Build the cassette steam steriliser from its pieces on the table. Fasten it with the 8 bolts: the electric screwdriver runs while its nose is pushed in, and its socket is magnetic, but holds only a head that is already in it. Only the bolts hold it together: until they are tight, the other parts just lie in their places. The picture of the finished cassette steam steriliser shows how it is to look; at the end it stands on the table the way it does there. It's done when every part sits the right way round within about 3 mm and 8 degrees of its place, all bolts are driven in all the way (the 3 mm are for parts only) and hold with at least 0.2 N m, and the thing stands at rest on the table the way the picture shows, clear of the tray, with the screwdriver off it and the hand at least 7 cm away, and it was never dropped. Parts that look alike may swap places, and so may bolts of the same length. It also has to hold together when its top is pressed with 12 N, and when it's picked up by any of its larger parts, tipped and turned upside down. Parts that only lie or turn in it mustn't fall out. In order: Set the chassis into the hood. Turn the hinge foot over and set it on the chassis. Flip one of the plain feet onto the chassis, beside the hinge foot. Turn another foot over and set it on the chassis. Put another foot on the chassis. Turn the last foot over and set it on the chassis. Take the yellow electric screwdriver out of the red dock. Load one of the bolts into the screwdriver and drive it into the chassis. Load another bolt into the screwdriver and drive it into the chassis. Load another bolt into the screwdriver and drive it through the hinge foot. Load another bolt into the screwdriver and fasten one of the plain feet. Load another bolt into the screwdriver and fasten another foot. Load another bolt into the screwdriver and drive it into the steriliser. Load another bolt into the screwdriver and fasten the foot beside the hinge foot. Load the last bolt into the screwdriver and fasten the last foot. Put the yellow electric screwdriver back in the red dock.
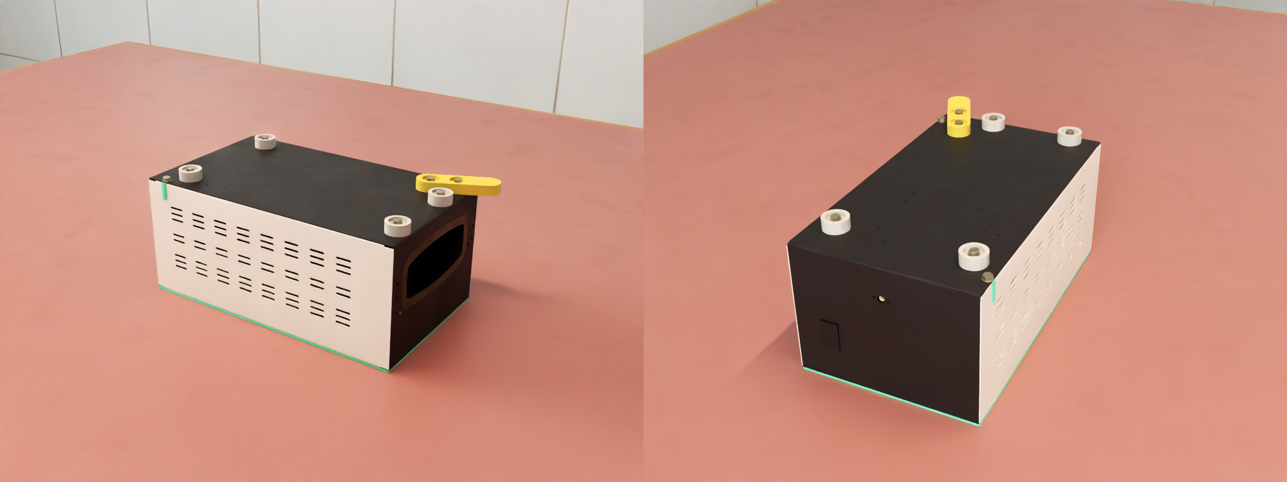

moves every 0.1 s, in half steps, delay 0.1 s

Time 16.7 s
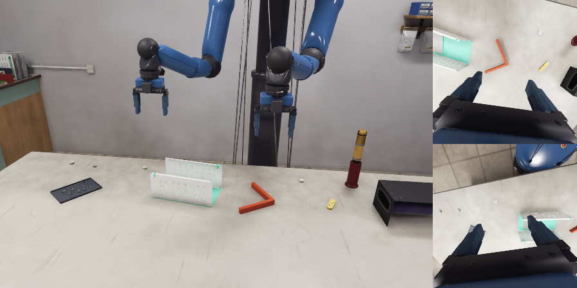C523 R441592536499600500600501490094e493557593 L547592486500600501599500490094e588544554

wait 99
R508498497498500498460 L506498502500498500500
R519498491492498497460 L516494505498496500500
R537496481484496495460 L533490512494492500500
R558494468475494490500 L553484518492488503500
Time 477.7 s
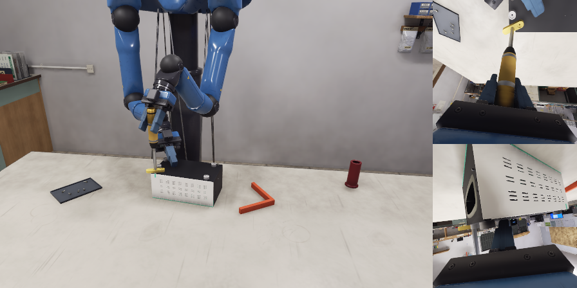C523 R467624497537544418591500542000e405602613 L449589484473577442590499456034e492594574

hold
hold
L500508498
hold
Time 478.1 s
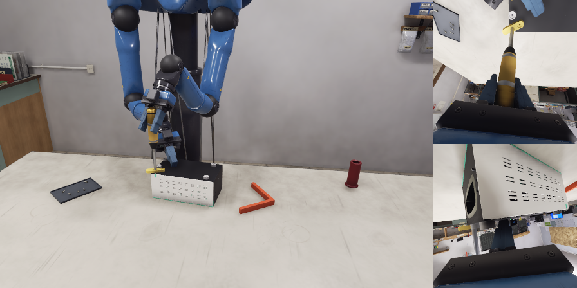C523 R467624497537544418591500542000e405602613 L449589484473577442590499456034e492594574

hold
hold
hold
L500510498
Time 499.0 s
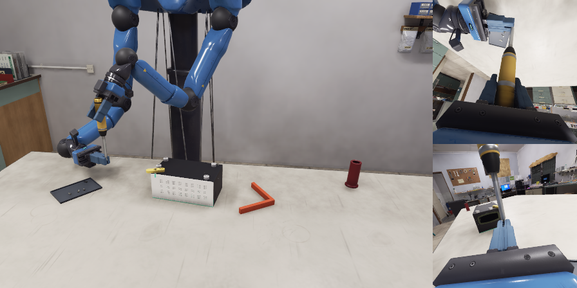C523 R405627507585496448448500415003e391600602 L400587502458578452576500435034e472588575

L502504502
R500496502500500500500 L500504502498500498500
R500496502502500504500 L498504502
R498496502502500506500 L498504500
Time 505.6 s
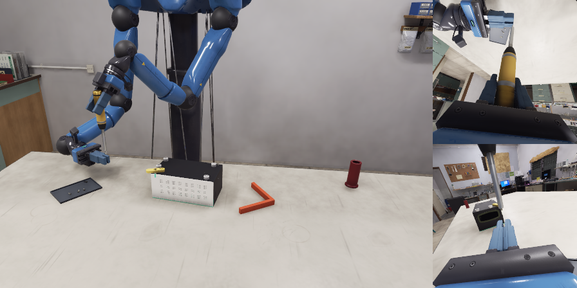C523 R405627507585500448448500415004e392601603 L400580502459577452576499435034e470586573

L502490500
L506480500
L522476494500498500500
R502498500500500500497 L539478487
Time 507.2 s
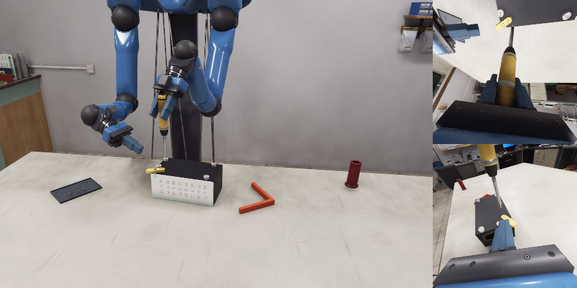C523 R441613497582541459456498410000e399601601 L460578483467577446586500448034e494592568

R589508478512496523500 L596504467500492500500
R587510478512496523500 L598504467500492500500
R585512478510494523500 L590506474500492500500
R581516480509494521500 L577508479500492500500
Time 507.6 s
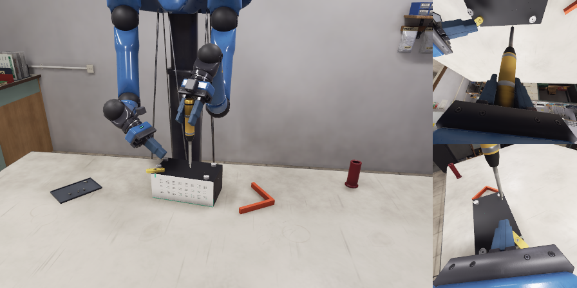C523 R461615492574558467461498408000e405598590 L482580476470577444588500453034e503592565

R569522481509496517500 L555512486
R557524484507496516500 L536514494
R541524491505498510500 L514512499500498498500
R526522496502500504500 L502508500
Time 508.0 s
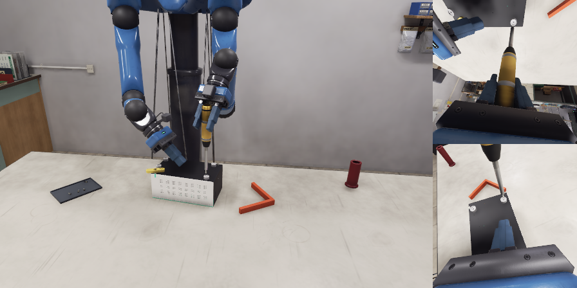C523 R476620488567569474464499407000e413592579 L493583473471577443590501456034e509592566

R514516497500500502500
R508508497
L498498502
hold
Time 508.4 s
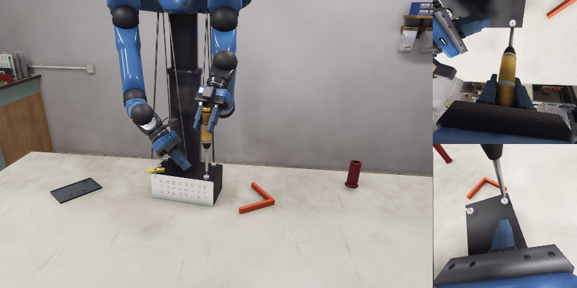C523 R479623487566571474464499407000e415591577 L492584473472577443590500456034e509592566

L500498502
hold
hold
hold
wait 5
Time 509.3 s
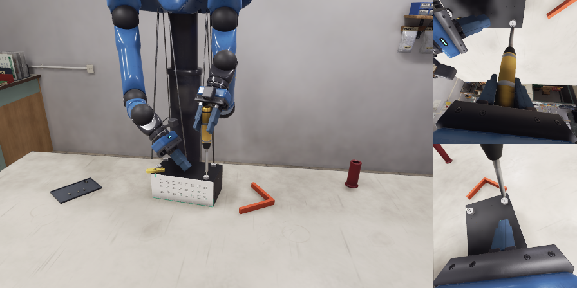C523 R479623487566570474464499407000e415591577 L492584473472577443590500456034e509592566

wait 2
R500502500
R500506500
R500508502
R500506502
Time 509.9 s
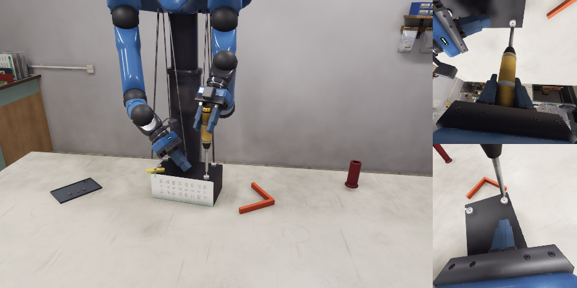C523 R479624487566570474464499407000e415591577 L492584473472577443590500456034e509592566

R500504502
R500502500
R500504500
hold
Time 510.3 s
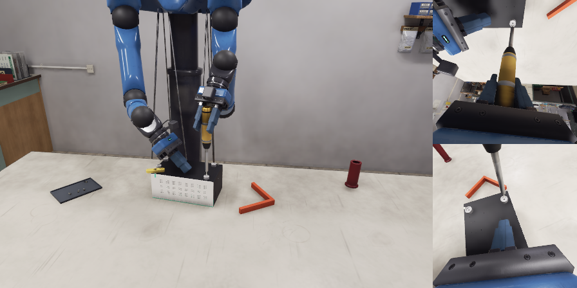C523 R479625487566570474464499407000e415591577 L492584473472577443590500456034e509592566

R500504502
R500506500
hold
hold
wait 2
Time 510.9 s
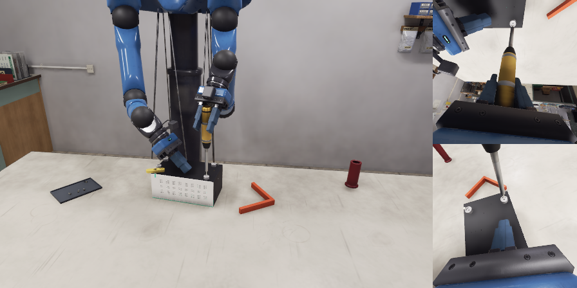C523 R479625487566570474464499407000e415591577 L492584473472577443590500456034e509592566

hold
hold
hold
hold
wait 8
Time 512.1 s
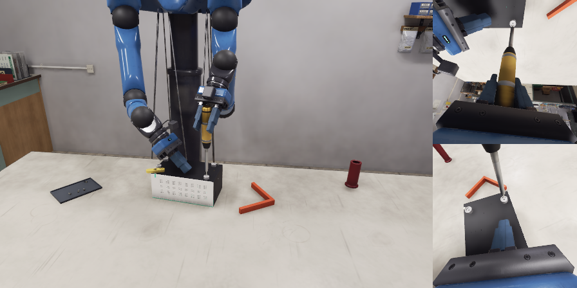C523 R479625487566570474464499407000e415591577 L492584473472577443590500456034e509592566

hold
hold
hold
hold
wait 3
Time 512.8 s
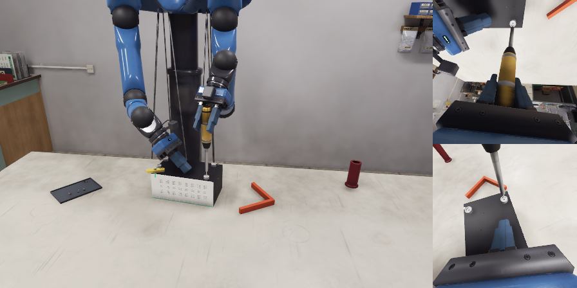C523 R479625487566570474464499407000e415591577 L492584473472577443590500456034e509592566

hold
hold
hold
hold
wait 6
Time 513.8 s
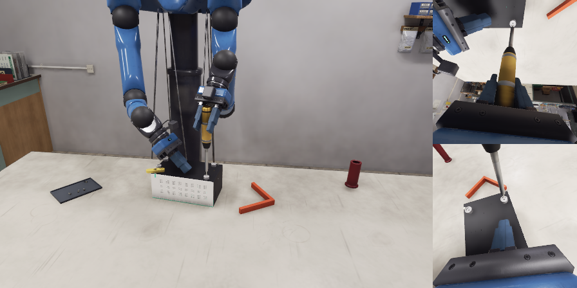C523 R479625487566570474464499407000e415591577 L492584473472577443590500456034e509592566

hold
hold
hold
hold
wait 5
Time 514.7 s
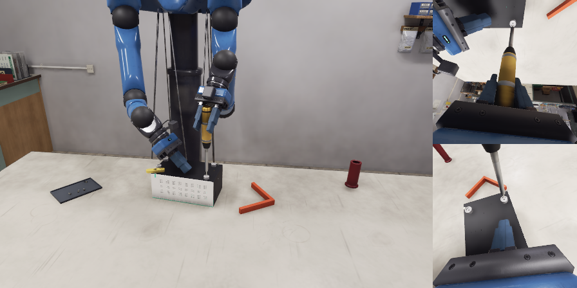C523 R479625487566570474464499407000e415591577 L492584473472577443590500456034e509592566

hold
hold
hold
hold
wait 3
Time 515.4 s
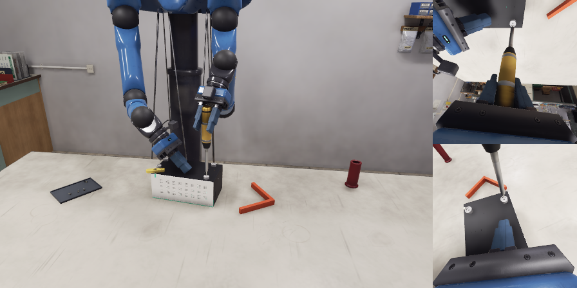C523 R479625487566570474464499407000e415591577 L492584473472577443590500456034e509592566

hold
hold
hold
hold
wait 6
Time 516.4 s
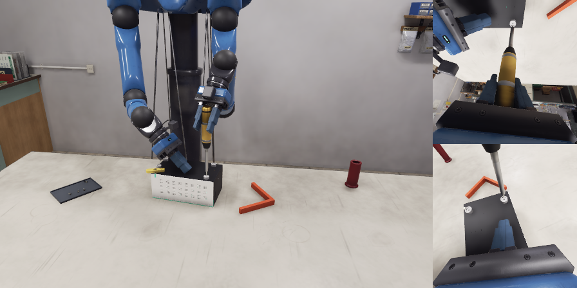C523 R479625487566570474464499407000e415591577 L492584473472577443590500456034e509592566

hold
hold
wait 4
L500502502
L500506502
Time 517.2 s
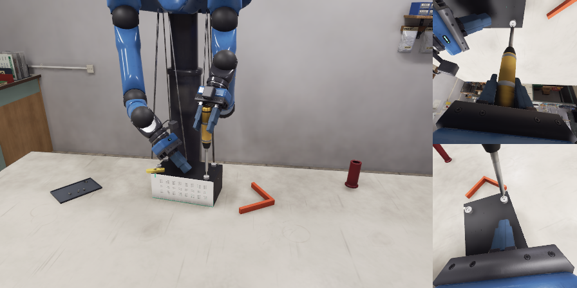C523 R479625487566570474464499407000e415591577 L492584473472577443590500456034e509592566

L500506502
L500506500
L500504500
L500504500
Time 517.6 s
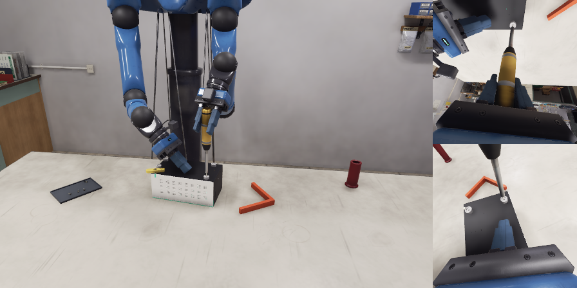C523 R479625487566570474464499407000e415591577 L492586474472577443590500456034e509593568

L500504500
L500504500
L500504500
hold
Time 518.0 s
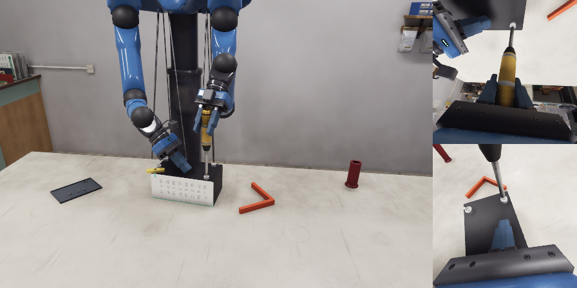C523 R479625487566570474464499407000e415591577 L492586474472577443590500456034e509593568

R500508500
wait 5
L500500498
hold
hold
hold
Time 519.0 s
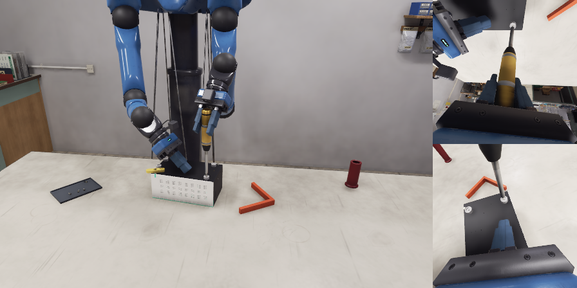C523 R479625487566570474464499407000e415591577 L492586474472577443590500456034e508593568

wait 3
L500496500
L500492500
L502488498
L502486498
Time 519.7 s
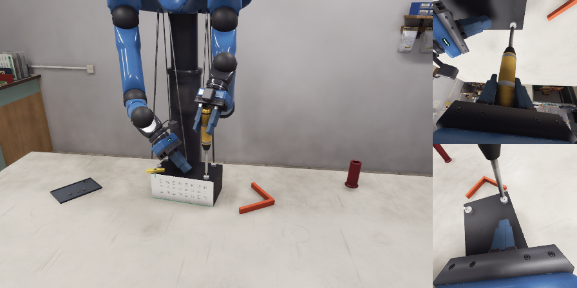C523 R479625487566570474464499407000e415591577 L492585474472577443590500456034e508593568

L500488498
hold
hold
hold
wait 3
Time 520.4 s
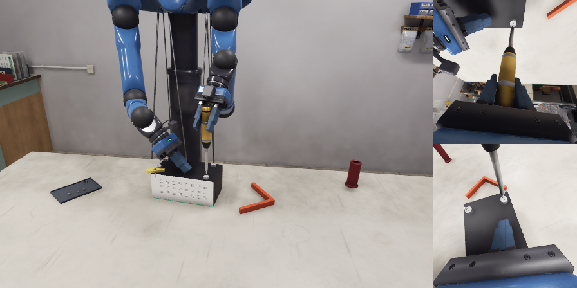C523 R479625487566570474464499407000e415591577 L492584474472577443590500456034e509592566

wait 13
L500500500
L500502500
L500506500
L500508500
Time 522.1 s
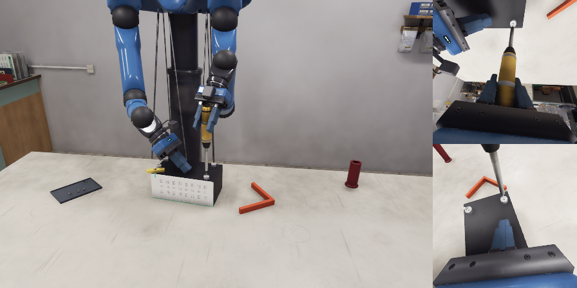C523 R479625487566570474464499407000e415591577 L492584474472577443590500456034e508592567

L502508500
L502506500
L500506500
L500506500
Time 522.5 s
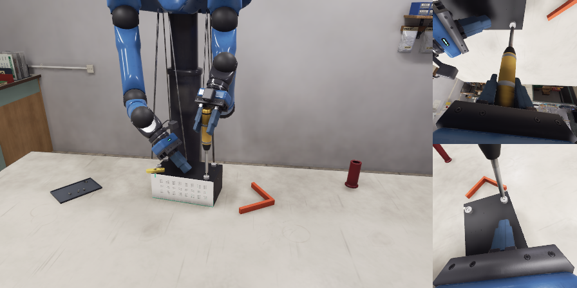C523 R479625487566570474464499407000e415591577 L492586474472577443590500456034e509593568

L500504500
L502504498
hold
hold
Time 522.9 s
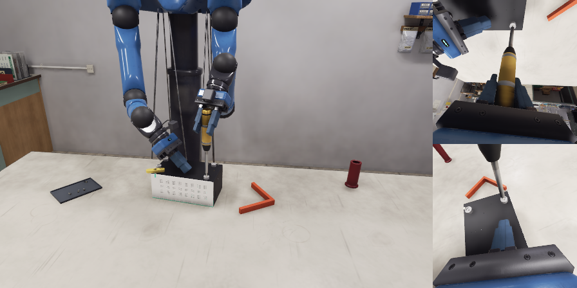C523 R479625487566570474464499407000e415591577 L492586474472577443590500456034e509593568

hold
L500504498500500500500
hold
hold
hold
hold
L500502498
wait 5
L500498498
L500494498
L500488498
L502484500
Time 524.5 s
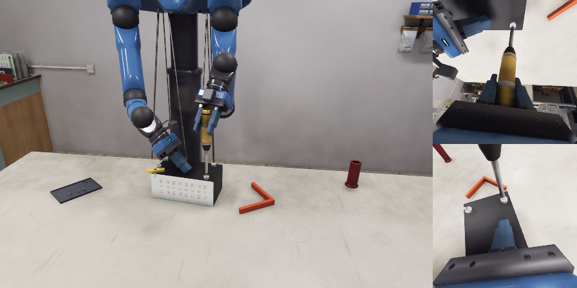C523 R479625487566570474464499407000e415591577 L492586474472577443590500456034e509593568

L502488500
hold
hold
hold
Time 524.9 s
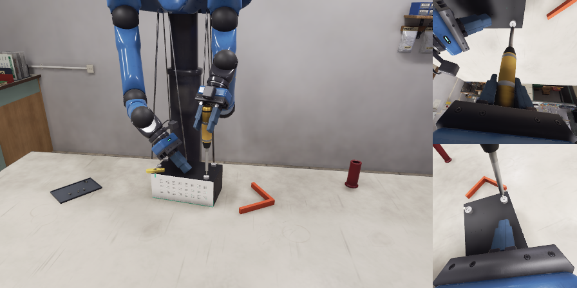C523 R479625487566570474464499407000e415591577 L492584474472577443590500456034e509592567

hold
hold
hold
hold
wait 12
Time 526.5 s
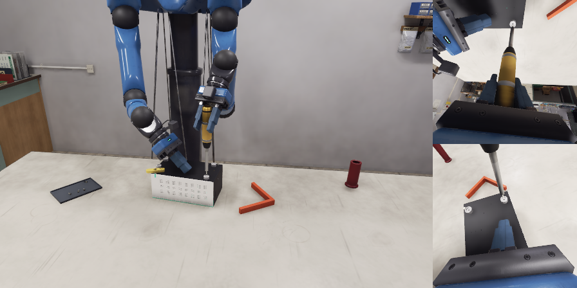C523 R479625487566570474464499407000e415591577 L492584474472577443590500456034e509592567

L500502498
L500506498
L500508500
L500506500
L500506500
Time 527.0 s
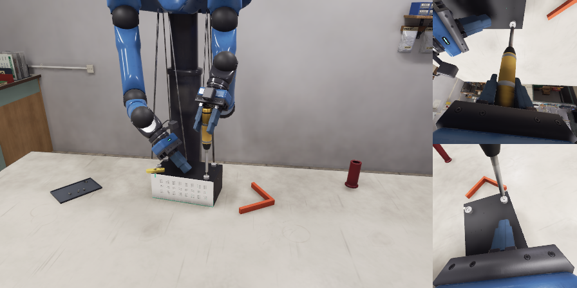C523 R479625487566570474464499407000e415591577 L492585474472577443590500456034e509593567

L500506500
L500504498
L500504498
hold
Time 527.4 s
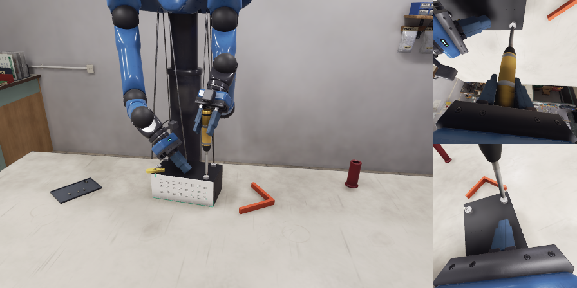C523 R479625487566570474464499407000e415591577 L492586474472577443590500456034e509593568

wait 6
L500500500
hold
L500502502
L502504500
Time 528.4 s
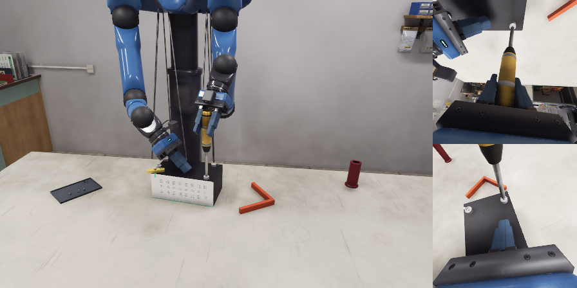C523 R479625487566570474464499407000e415591577 L492587474472577443590500456034e509593568

hold
L500500496
hold
L502498498
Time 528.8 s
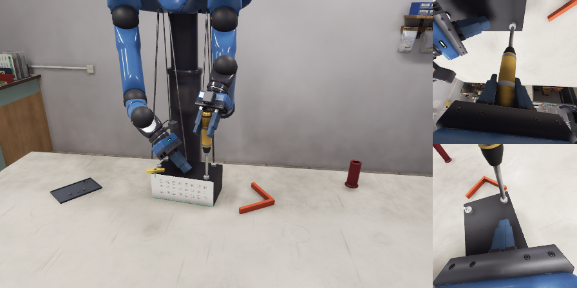C523 R479625487566570474464499407000e415591577 L492588473472577443590500456034e509593569

L504498502
L502500504
L500500506
L496500502
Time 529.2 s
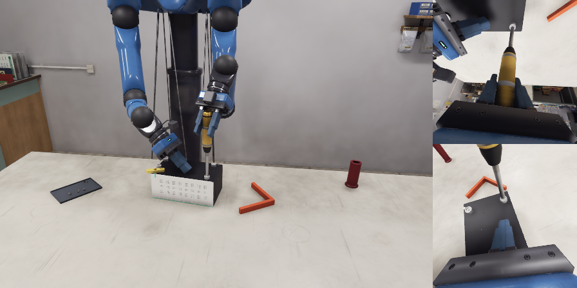C523 R479625487566570474464499407000e415591577 L493588474472577443590500456034e509594569

hold
L498500496
L498500494
L502498496
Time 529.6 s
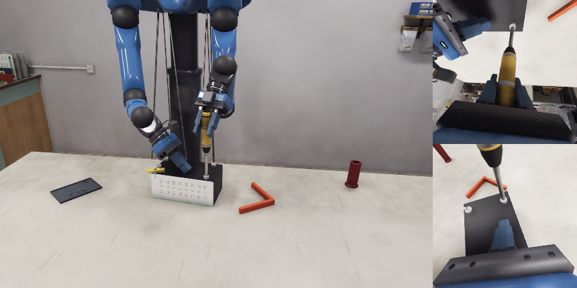C523 R479625487566570474464499407000e415591577 L492588474472577443590500456034e509594569

hold
L504498500
L504500502
L502502502
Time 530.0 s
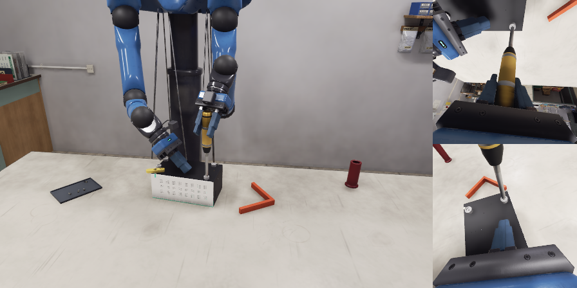C523 R479625487566570474464499407000e415591577 L493588473472577443590500456034e509593569

hold
L498502500
L498502502
L498502500
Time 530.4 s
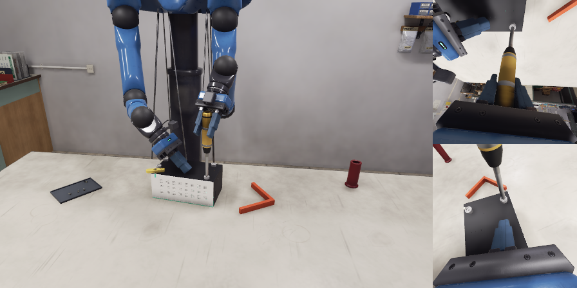C523 R479625487566570474464499407000e415591577 L493588474472577443590500456034e509594569

L498502498
hold
hold
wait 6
L500506500
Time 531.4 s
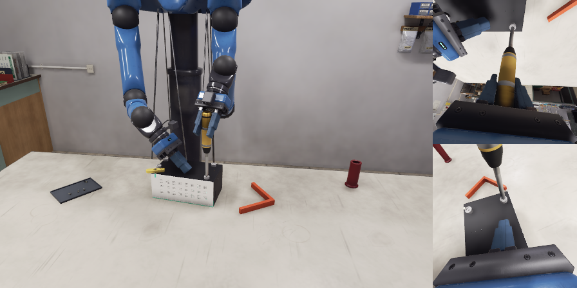C523 R479625487566570474464499407000e415591577 L492588474473577443590499456034e508594569

L500508500
L500508498
L500508498
hold
